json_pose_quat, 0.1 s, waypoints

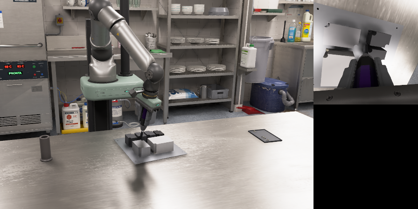R 517 89 135, -23 -12 -97, -88 -39 26, 30. Base. Camera 1755 -285 595, -90 31 -29, 32 95 2
{"arm": {"position": [0.517, 0.089, 0.135], "rotation": [0.113, 0.832, -0.539, -0.066], "gripper": 0.030}, "base": [0.000, 0.000, 0.000]}

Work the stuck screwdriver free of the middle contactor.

{"arm": {"position": [0.518, 0.089, 0.129], "rotation": [0.112, 0.830, -0.542, -0.071], "gripper": 0.021}}
